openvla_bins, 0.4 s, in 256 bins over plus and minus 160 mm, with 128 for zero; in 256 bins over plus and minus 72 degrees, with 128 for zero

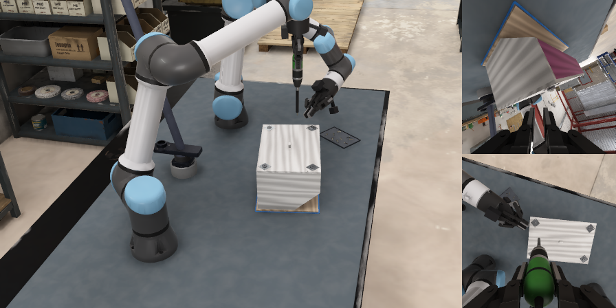R 223 -313 1824, 6 85 53, -2 53 -85, 35. L 292 -155 2004, -56 71 -42, 60 0 -80, 13. Camera 1143, -6 -85 -53

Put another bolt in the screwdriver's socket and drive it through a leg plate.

105 129 149 129 147 140 75 155 123 164 125 178 98 48
